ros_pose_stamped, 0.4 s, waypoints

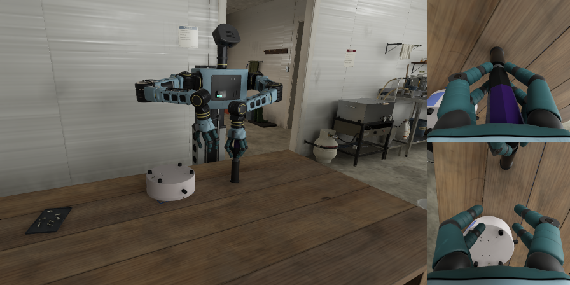R 445 -272 962, -4 19 -98, 98 18 -1, 50, tips 19 -33 131, 19 33 131, -19 33 131, -19 -33 131. L 445 -120 901, 5 0 -100, 80 59 4, 17, tips 18 16 131, 19 -17 131, -19 -17 131, -19 16 131. Base. Camera 1413 -734 1320, -85 43 -30, 45 89 2
right_pose: {position: {x: 0.4446, y: -0.2715, z: 0.9620}, orientation: {x: -0.638, y: -0.764, z: -0.059, w: 0.075}}
right_gripper: {position: 0.0502}
right_thumb: {thumb_x: 0.0188, thumb_y: -0.0334, thumb_z: 0.1309}
right_index: {index_x: 0.0186, index_y: 0.0330, index_z: 0.1312}
right_middle: {middle_x: -0.0186, middle_y: 0.0327, middle_z: 0.1307}
right_ring: {ring_x: -0.0186, ring_y: -0.0328, ring_z: 0.1314}
left_pose: {position: {x: 0.4449, y: -0.1201, z: 0.9008}, orientation: {x: 0.451, y: 0.892, z: 0.010, w: 0.024}}
left_gripper: {position: 0.0168}
left_thumb: {thumb_x: 0.0182, thumb_y: 0.0158, thumb_z: 0.1313}
left_index: {index_x: 0.0186, index_y: -0.0172, index_z: 0.1309}
left_middle: {middle_x: -0.0186, middle_y: -0.0171, middle_z: 0.1309}
left_ring: {ring_x: -0.0186, ring_y: 0.0158, ring_z: 0.1311}
base: {forward: 0.0000, left: 0.0000, turn_left: 0.000}

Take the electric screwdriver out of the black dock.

right_pose: {position: {x: 0.4446, y: -0.2715, z: 0.9621}, orientation: {x: -0.638, y: -0.764, z: -0.059, w: 0.075}}
right_gripper: {position: 0.0504}
right_thumb: {thumb_x: 0.0188, thumb_y: -0.0337, thumb_z: 0.1316}
right_middle: {middle_x: -0.0186, middle_y: 0.0332, middle_z: 0.1312}
right_ring: {ring_x: -0.0186, ring_y: -0.0332, ring_z: 0.1314}
left_pose: {position: {x: 0.4453, y: -0.1201, z: 0.9007}, orientation: {x: 0.438, y: 0.899, z: -0.008, w: 0.009}}
left_gripper: {position: 0.0000}
left_thumb: {thumb_x: 0.0182, thumb_y: 0.0075, thumb_z: 0.1287}
left_index: {index_x: 0.0186, index_y: -0.0061, index_z: 0.1274}
left_middle: {middle_x: -0.0186, middle_y: -0.0046, middle_z: 0.1274}
left_ring: {ring_x: -0.0186, ring_y: 0.0038, ring_z: 0.1271}
base: {forward: -0.0001, left: 0.0001, turn_left: 0.000}
